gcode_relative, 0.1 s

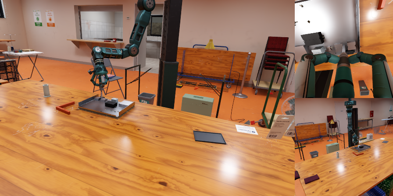R 396 204 120, -2 -2 -100, 36 -93 1, 24, tips 0 -21 134, 18 10 134, -17 10 134. Base. Camera 231 1474 494, -12 -93 -34, -99 11 5

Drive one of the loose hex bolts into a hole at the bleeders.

G91 G1 X0.0 Y0.0 Z0.0 A0.0 B0.0 C0.0 S9.6
